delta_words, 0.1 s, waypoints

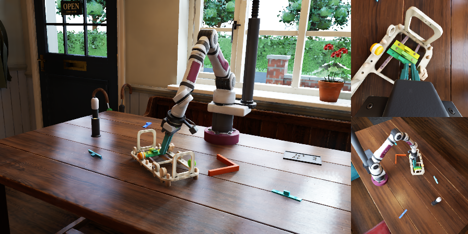R -34 424 1141, -27 92 29, 51 -12 85, 6. Camera 471, 1 24 97, 100 -3 0

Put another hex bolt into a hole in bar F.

R left 1 up 1 ccw 1 open 6
